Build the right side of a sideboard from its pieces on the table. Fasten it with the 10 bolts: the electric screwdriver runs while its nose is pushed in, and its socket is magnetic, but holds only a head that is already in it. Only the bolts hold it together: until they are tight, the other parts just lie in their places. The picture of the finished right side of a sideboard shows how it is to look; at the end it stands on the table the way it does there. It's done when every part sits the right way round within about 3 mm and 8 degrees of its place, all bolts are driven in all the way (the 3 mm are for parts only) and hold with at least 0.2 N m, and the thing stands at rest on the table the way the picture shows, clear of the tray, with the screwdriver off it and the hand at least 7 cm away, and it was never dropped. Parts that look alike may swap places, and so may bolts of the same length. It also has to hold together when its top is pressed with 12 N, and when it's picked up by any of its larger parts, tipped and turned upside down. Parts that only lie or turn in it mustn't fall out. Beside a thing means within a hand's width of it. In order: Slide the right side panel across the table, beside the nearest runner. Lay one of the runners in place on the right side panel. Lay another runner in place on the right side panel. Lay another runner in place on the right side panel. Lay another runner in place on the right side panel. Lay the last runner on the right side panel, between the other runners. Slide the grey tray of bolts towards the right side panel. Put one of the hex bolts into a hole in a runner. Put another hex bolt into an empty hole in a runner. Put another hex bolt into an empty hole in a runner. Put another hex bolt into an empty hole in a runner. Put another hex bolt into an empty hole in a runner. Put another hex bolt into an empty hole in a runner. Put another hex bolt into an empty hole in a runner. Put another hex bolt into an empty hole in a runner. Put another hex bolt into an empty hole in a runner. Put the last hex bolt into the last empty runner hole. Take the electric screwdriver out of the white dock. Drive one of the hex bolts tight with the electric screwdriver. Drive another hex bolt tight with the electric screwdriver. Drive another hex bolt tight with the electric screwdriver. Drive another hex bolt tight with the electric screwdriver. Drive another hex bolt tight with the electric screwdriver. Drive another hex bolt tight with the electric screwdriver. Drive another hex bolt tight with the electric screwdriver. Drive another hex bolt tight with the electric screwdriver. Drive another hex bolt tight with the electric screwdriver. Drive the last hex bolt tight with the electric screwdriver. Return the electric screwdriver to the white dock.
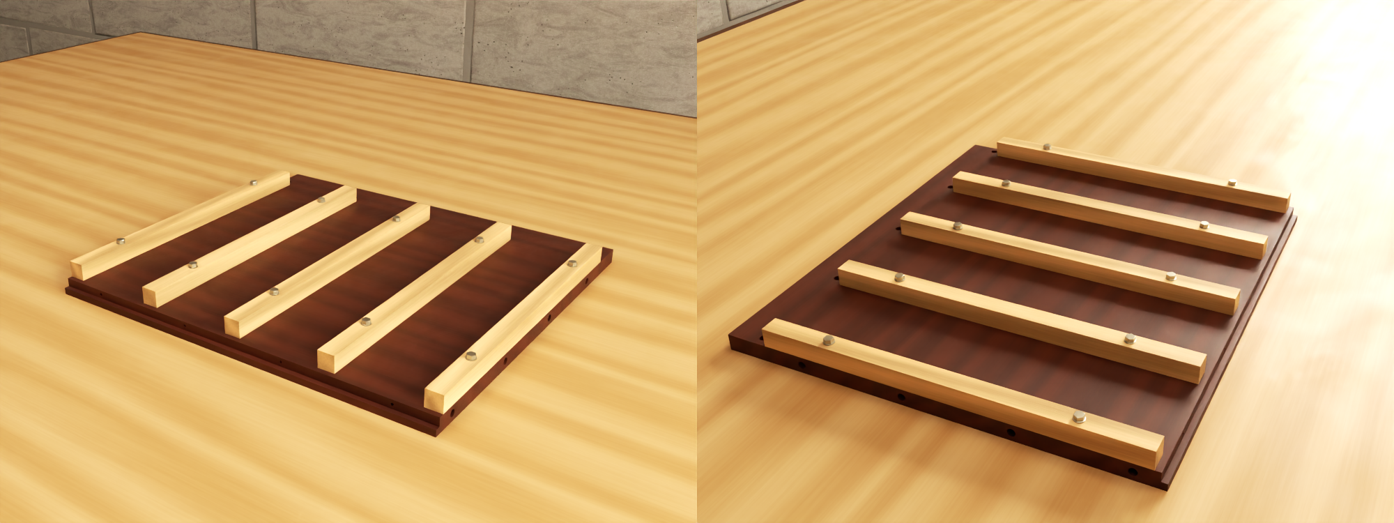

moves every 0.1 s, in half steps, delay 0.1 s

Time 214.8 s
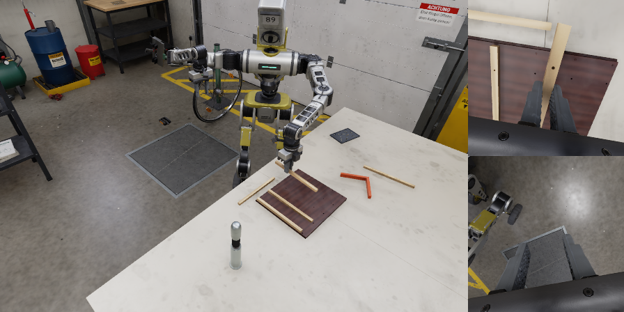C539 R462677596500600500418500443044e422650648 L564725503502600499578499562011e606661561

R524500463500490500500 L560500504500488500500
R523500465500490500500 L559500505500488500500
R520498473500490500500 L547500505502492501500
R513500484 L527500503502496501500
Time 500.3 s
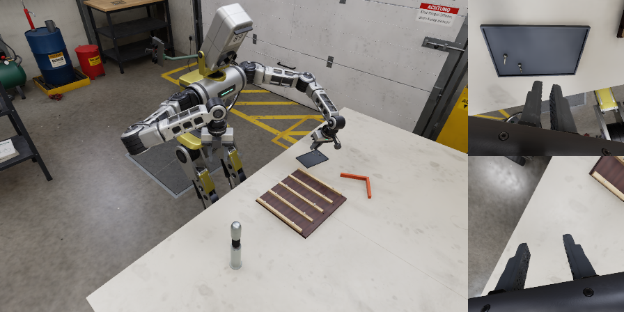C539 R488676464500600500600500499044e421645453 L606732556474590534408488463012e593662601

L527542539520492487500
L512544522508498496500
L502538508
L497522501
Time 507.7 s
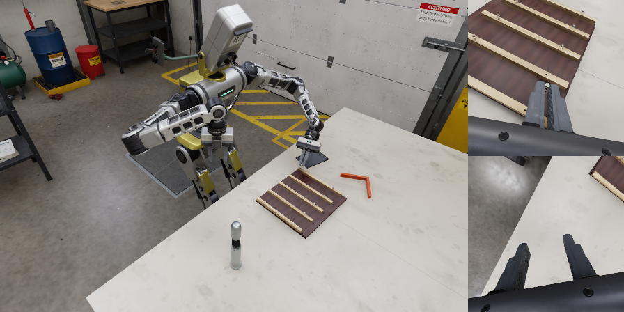C539 R488676464500600500600500499044e421646453 L583733519463560429413504549006e586679626

L493526488
L498512496
Le501492496
hold
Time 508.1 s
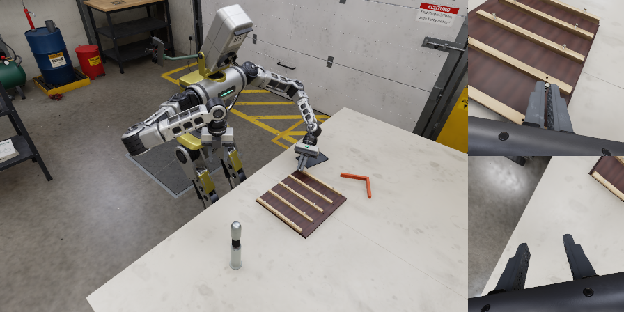C539 R488676464500600500600500499044e421646453 L582737517464559428413505548006e586683623

hold
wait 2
L500500500
hold
hold
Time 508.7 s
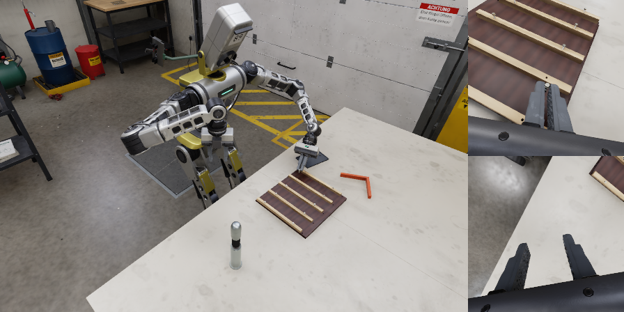C539 R488676464500600500600500499044e421645453 L582737517464559428413505548006e586681623

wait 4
L494502491
L489504481502500501500
L484504473503500502500
L483506472503500502500
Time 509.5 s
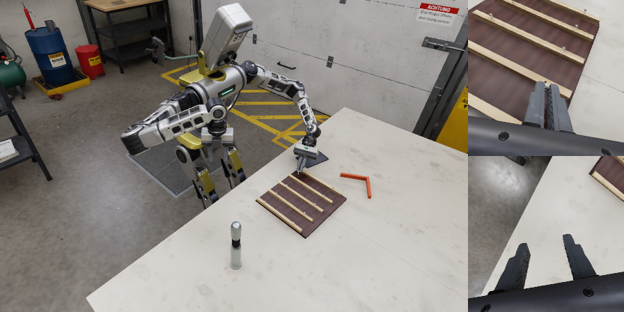C539 R488676464500600500600500499044e421645453 L580737514463560429413504549006e586682621

L487512480
L494514487
L499510494
hold
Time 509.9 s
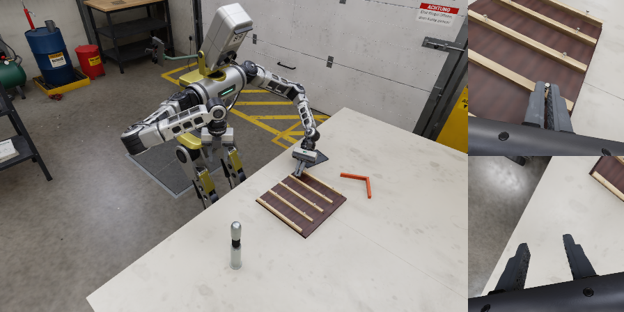C539 R488676464500600500600500499044e421645453 L578740510463560429413503549006e586684616

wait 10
L500502500
hold
L498504499499500502500
L498504499
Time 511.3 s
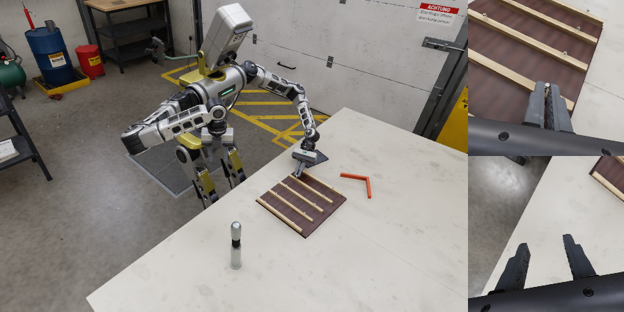C539 R488676464500600500600500499044e421645453 L578740510463560429413503549006e586684616

L500504500
hold
L500502500
L500504500
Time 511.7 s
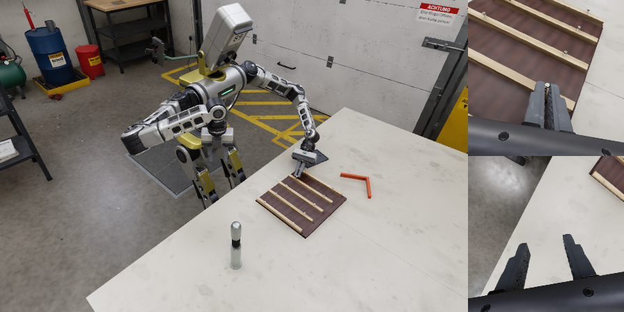C539 R488676464500600500600500499044e421645453 L578741510462560429413503549006e585685616

L500504500
L500504500
hold
hold
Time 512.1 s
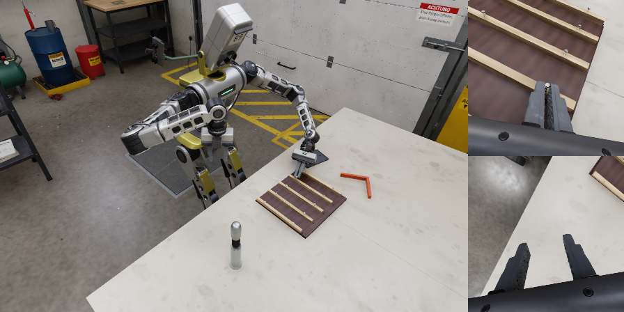C539 R488676464500600500600500499044e421645453 L578742510462560429413503549006e585685616

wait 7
L500500500500500500514
L500500500500500500508
hold
hold
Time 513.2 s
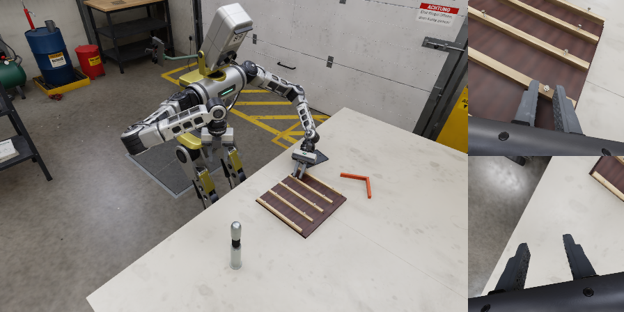C539 R488676464500600500600500499044e421645453 L578742510462560429413503549014e585685616

L500498500
L500496500
L500496500
hold
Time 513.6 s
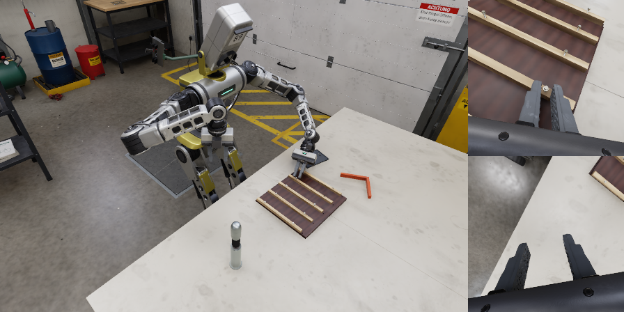C539 R488676464500600500600500499044e421645453 L578741510462560429413503549014e585685616

hold
hold
hold
hold
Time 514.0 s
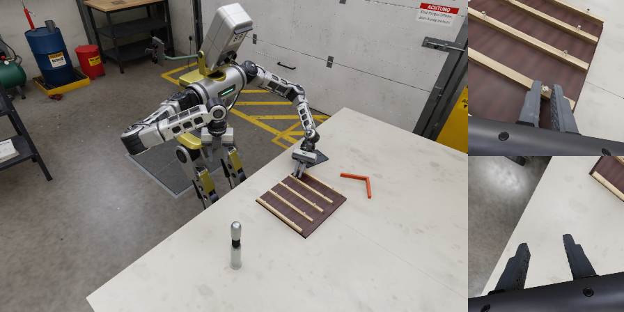C539 R488676464500600500600500499044e421645453 L578741510462560429413503549014e585685616

hold
hold
hold
hold
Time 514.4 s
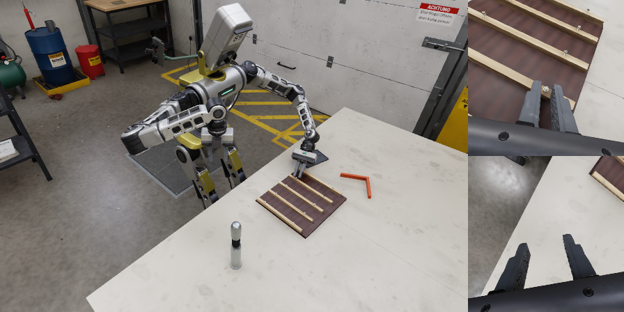C539 R488676464500600500600500499044e421645453 L578741510462560429413503549014e585685616

hold
hold
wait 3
L501490503
L501474506500500500503
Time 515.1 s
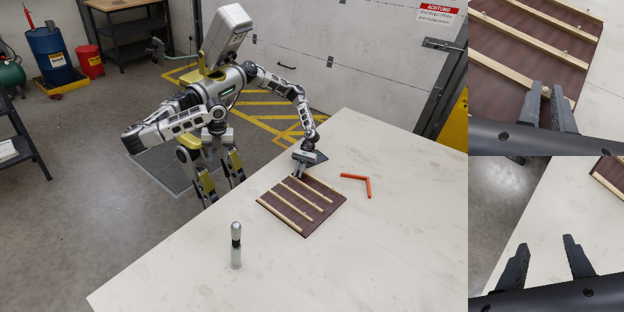C539 R488676464500600500600500499044e421645453 L578741510462560429413503549014e585685616

L512462515507498500500
L521456526516498501495
L535466542534496503500
L544486558553492506500
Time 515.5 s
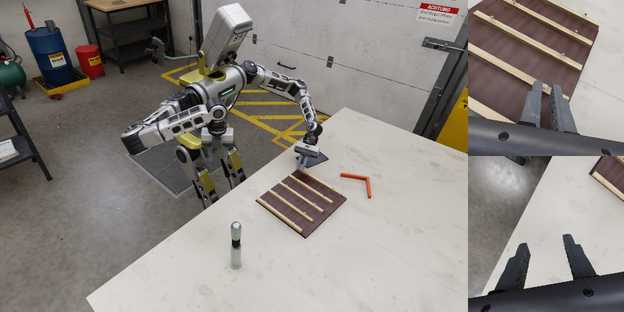C539 R488676464500600500600500499044e421645453 L581733514463566434412498547012e588679619

L552498566563486503500
L555504570568484499500
L556504571567482496500
L558502572568480492500
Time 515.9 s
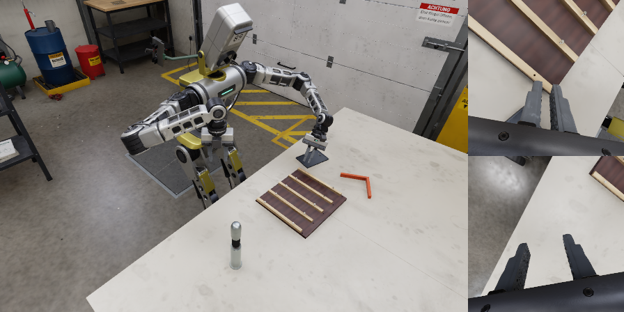C539 R488676464500600500600500499044e421645453 L592732529467588467408477531012e591668616

L559502575567480489500
L557502574565480485500
L557502574563480481500
L556498571563480477500
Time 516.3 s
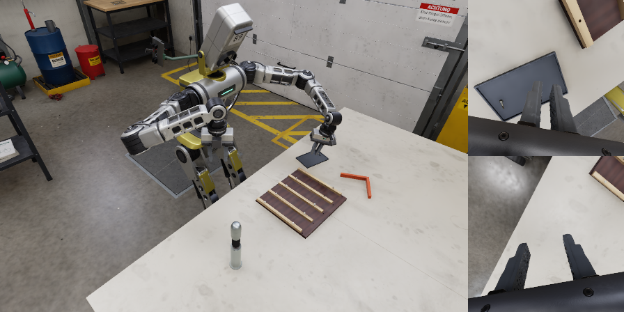C539 R488676464500600500600500499044e421645453 L605732545477597509403477504012e593662608

L552502563561480473500e497484443
L543508555555482471500
L535522542538488479500
L523538530518494490500
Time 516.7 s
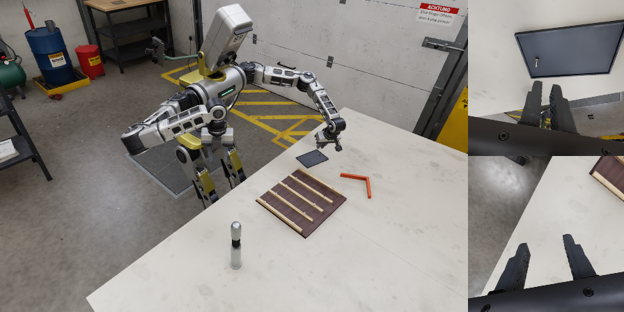C539 R488676464500600500600500499044e421645453 L615733559491588546401498484012e593659597

L512544518
L503538507
L500524500
hold
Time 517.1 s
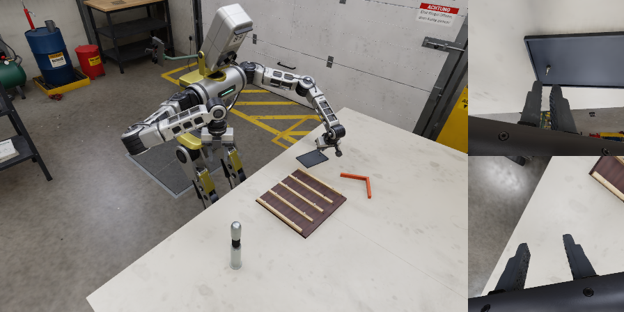C539 R488676464500600500600500499044e421645453 L617741562492586550402501482012e592664593

hold
hold
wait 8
L500502500
L500512500
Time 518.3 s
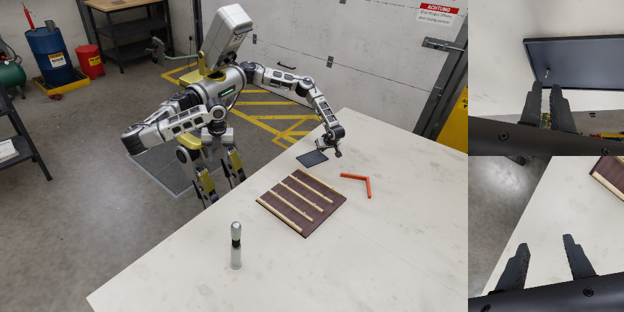C539 R488676464500600500600500499044e421645453 L617742562492586550402501482012e592664593

L500522500
L500524500
L500520500
L503514499
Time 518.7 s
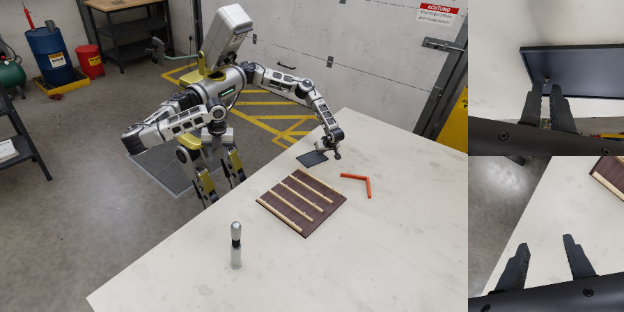C539 R488676464500600500600500499044e421645453 L617746562492586550402501482012e591666592

L502510501
L500508500
L500506500
L500504500
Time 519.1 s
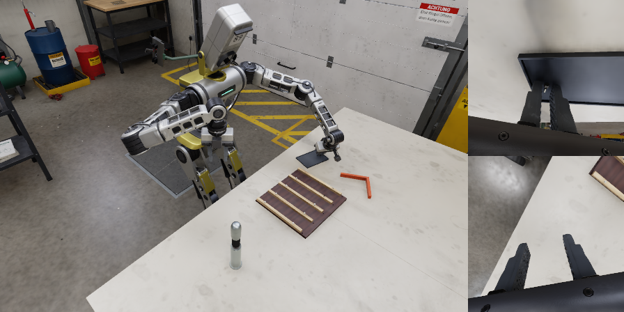C539 R488676464500600500600500499044e421645453 L618748562492586550402501482012e590668591

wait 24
L500504500500500500488
hold
hold
hold
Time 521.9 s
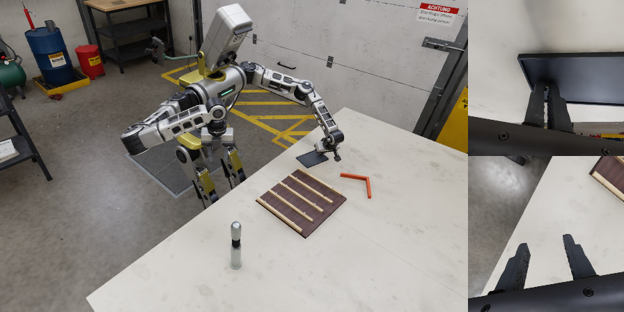C539 R488676464500600500600500499044e421645453 L618748562492586550402501482006e590668590

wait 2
L502500501
L502488501
L500470500
L493446493
L486436486494502501500
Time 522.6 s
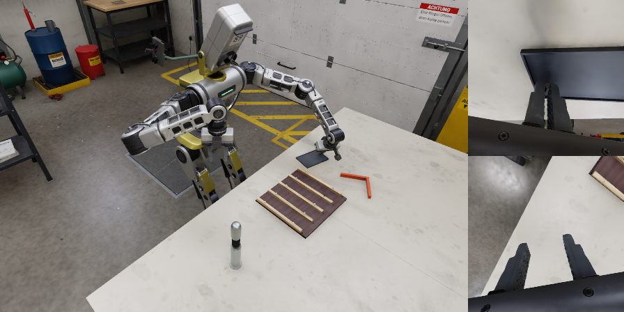C539 R488676464500600500600500499044e421645453 L618743562492586550402501482006e592664593

L481452478473508511500
L479476474452512519500
L475488469439514520500
L469492463436516517500
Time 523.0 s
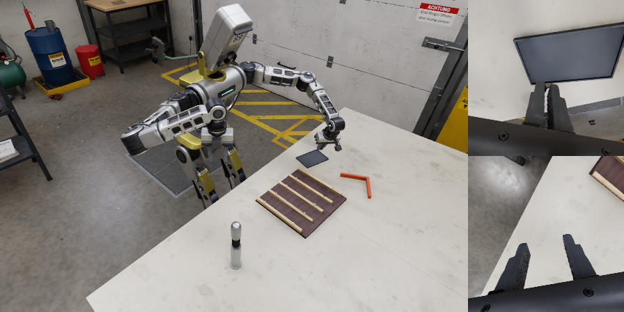C539 R488676464500600500600500499044e421645453 L614735557488594533401492489006e593660602

L467494459435518515500
L467494456436516510500
L467492456435516507500
L465490458435516505500
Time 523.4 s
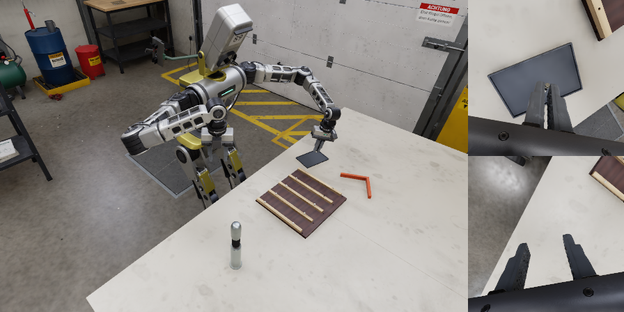C539 R488676464500600500600500499044e421645453 L607733549480597488402481509006e592662620

L469490460434514502500
L472490460433514499500
L477494463433512496500
L479498470440508494500
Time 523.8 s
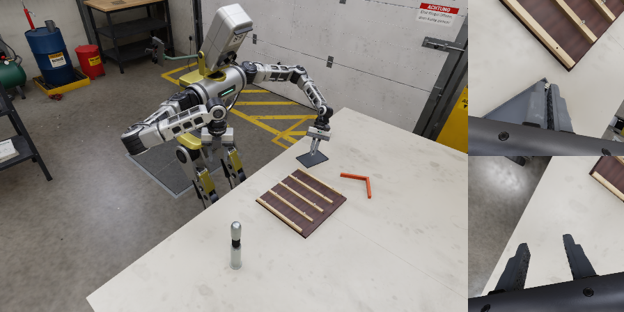C539 R488676464500600500600500499044e421645453 L600731539475580446405489528006e588666633

L479512470460504495500
L479526470481500497500
L483532475
L491528485498500499500
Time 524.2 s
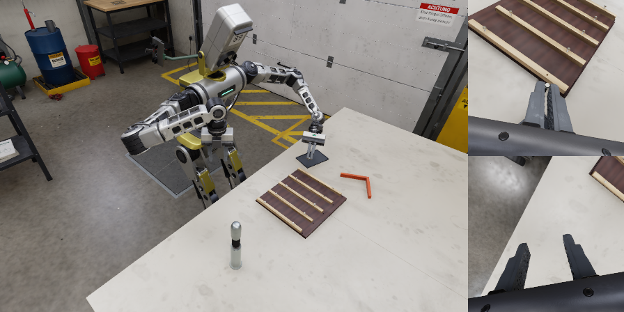C539 R488676464500600500600500499044e421645453 L595734532475560424406503533006e584674635

L497518493
L499506497
hold
hold
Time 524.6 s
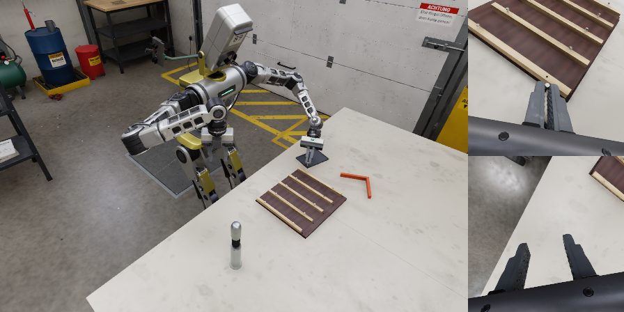C539 R488676464500600500600500499044e421645453 L594737530475560424406503534006e584676634

hold
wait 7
L497502491e504496491
L492504480
L488504471
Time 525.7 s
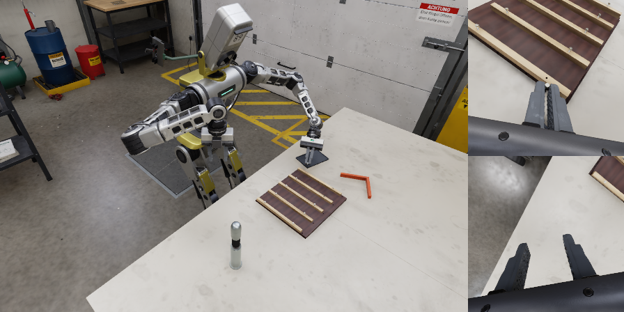C539 R488676464500600500600500499044e421645453 L593737528475560424406503533006e585675632

L486506467
L492508473
L495514485
L497512493
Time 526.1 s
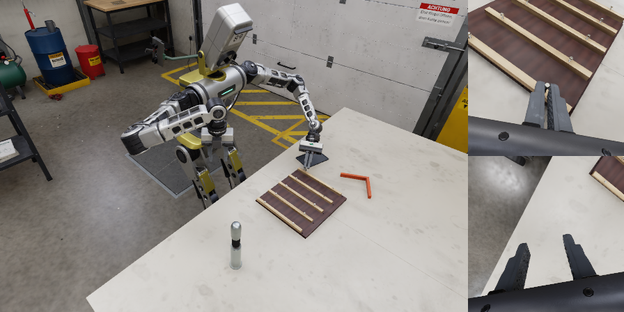C539 R488676464500600500600500499044e421645453 L592739523475560424406503534006e586677628

hold
hold
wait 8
L499500502
L497502501
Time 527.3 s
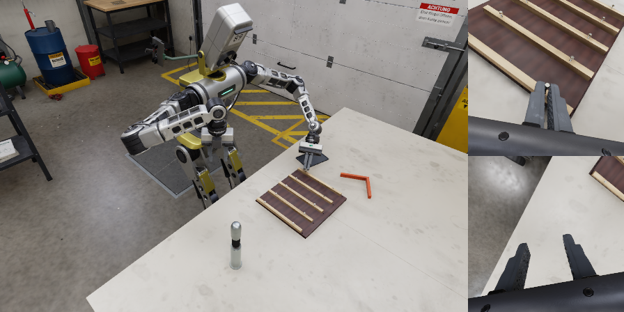C539 R488676464500600500600500499044e421645453 L591740522475560424406503534006e586678627

L497504501
L500504500
L500504500
L500504500
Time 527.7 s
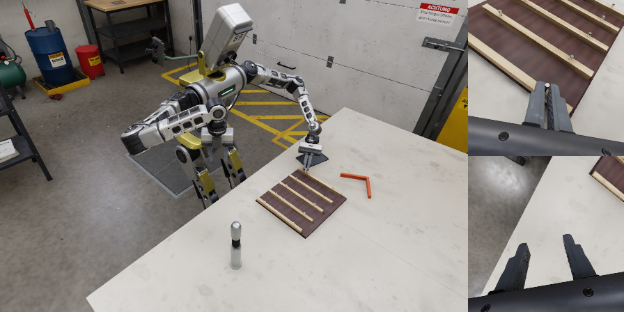C539 R488676464500600500600500499044e421645453 L591741522475560424406503533006e586678627

L500506500
L500508500
hold
hold
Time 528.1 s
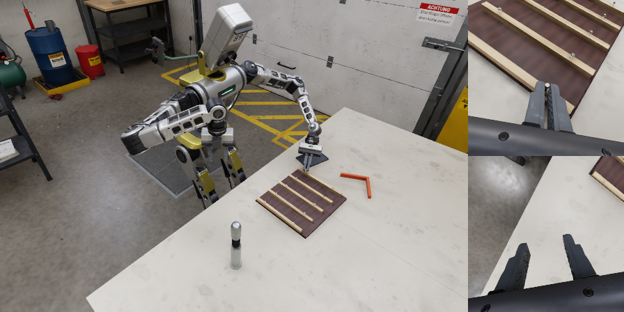C539 R488676464500600500600500499044e421645453 L591742522475560424406503534006e586679627

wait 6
L499502502
L499502502500500500514
L500500500500500500508
hold
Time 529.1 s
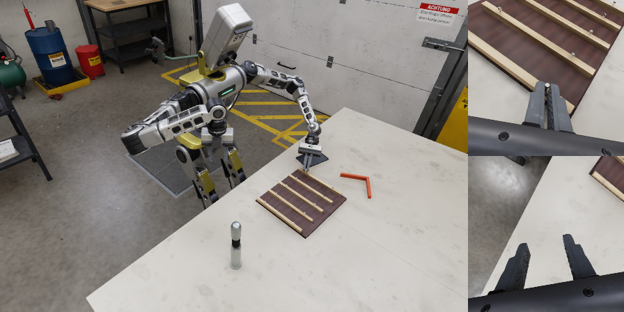C539 R488676464500600500600500499044e421645453 L591742523475560424406503533011e586679627

hold
hold
L500498500
L500496500
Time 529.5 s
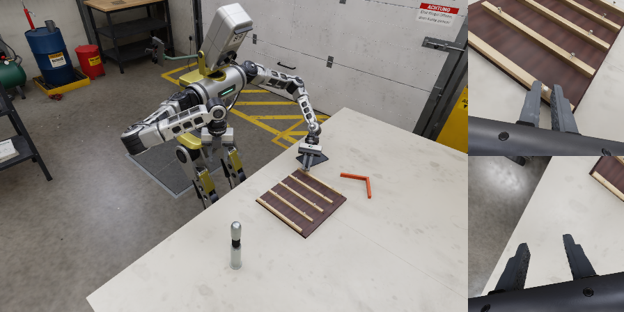C539 R488676464500600500600500499044e421645453 L591742523475560424406503534014e586679627

L500496500
hold
hold
hold
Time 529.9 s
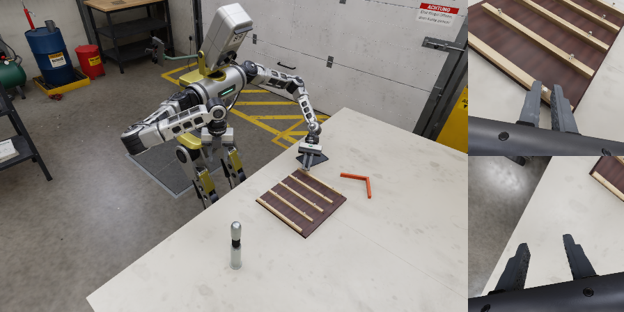C539 R488676464500600500600500499044e421645453 L591741522475560424406503534014e586678627

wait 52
R500500500500500500516
R500500493500508500500 L502488501
R502500482500520500500 L502474504500500500530
R508502467500536500500 L503454514502498501500
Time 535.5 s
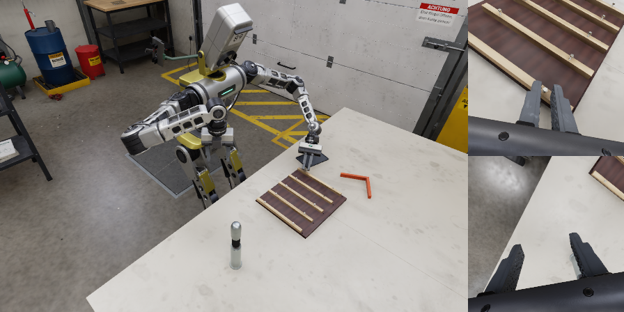C539 R488676463500600500600500497060e421645453 L591740523475560424406503534014e586678627

R512502453500548500500 L502438523507496504500
R516502443500560500500 L498430535519488510500
R517504434500572500500 L494430546532478517500
R517504430500576500500 L491432554540472519500
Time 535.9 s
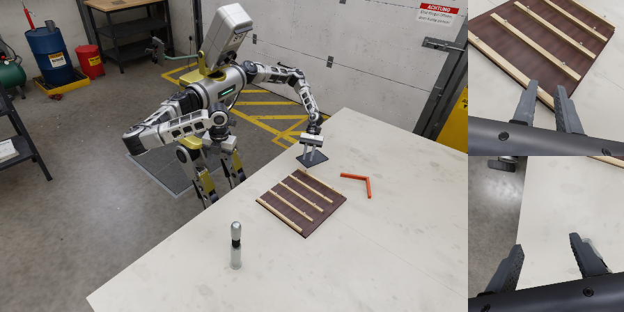C539 R491676454500600501593500462060e423645452 L591728527476564427404497529038e587669633

R519502428500576500500 L490434558541470518500
R517502427499576502500 L491434561541466515500
R515502426497578501500 L491432561541464515500
R515502426498578499500e525490495 L489428560540464512500
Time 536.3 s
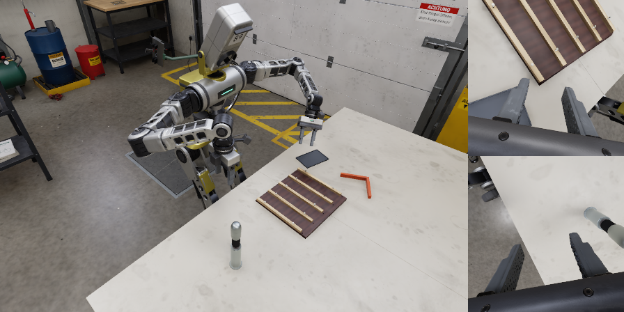C539 R495677438499600501556501417060e428645450 L590713540483581444402481502044e585657641

R517504427498576499500 L488426562539464509500
R517502427498576499500 L489428560538462508500
R515504426500576500500 L490430558537460505500
R516504424499576502500 L490430558537460503500
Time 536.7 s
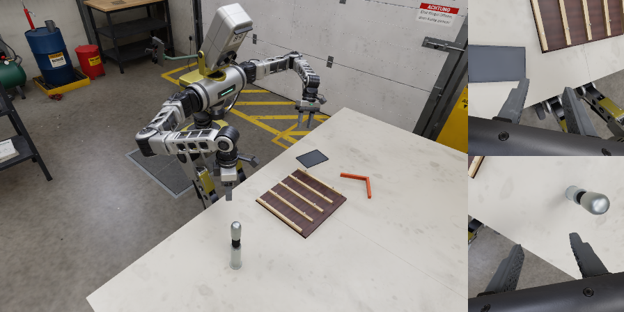C539 R498677422500600501501501400060e435644449 L587697553490593465408478468044e584651644

R518504426497576501500 L487428559535460502500e503468492
R517502434497570501500 L487432559534460499500
R510502444498560499500 L487438556531462497500
R509504458498546499500 L490450544524470497500
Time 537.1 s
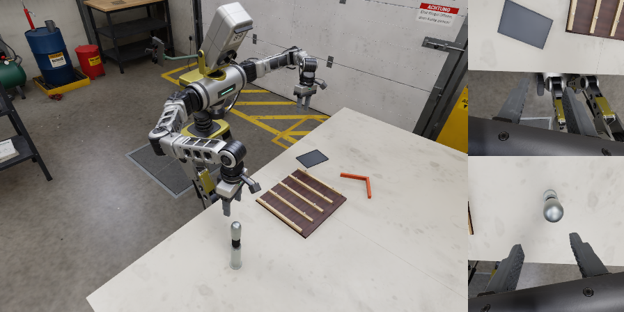C539 R502678407500600501447501415060e446642448 L585681566497599487423490437044e584645643

R507502471498532499500 L496464528518480498500
R504500483497516501500 L499480516510490499500
hold
R500498500500502500500
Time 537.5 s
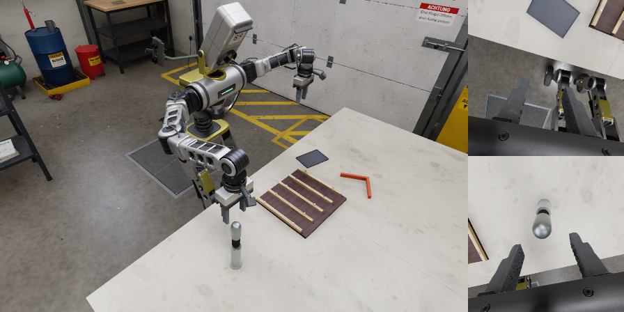C539 R503679400500600500427500432060e453641449 L584673573501600500435500424044e584642642

R500500500
hold
hold
hold
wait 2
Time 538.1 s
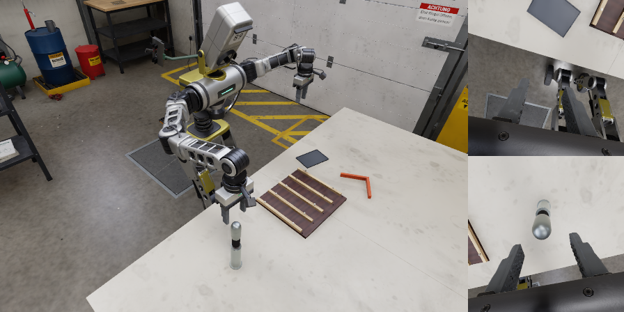C539 R503679400500600500426500432060e453641449 L584673573500600500435500424044e584642642

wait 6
R502510501
R504526505
R506548506
R504568508
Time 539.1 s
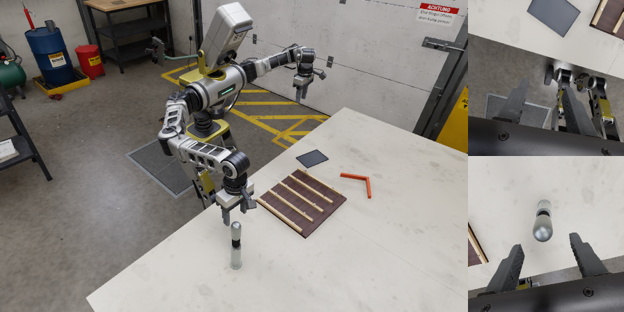C539 R504683400500600500426500432060e452642449 L584673573500600500435500424044e584642642

R504576505
R502574504
R503562502
R502548501
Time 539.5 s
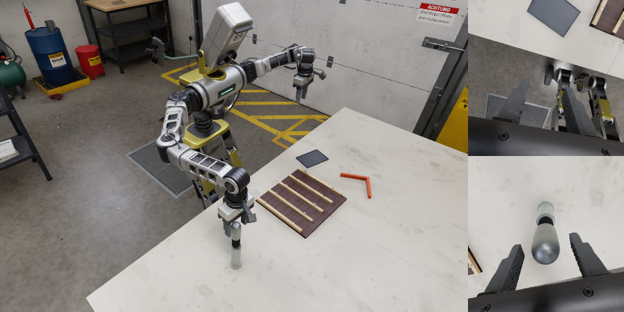C539 R504699401500600500426500432060e450649448 L584673573500600500435500424044e584642642

R502536501
R500528500
R500520500
hold
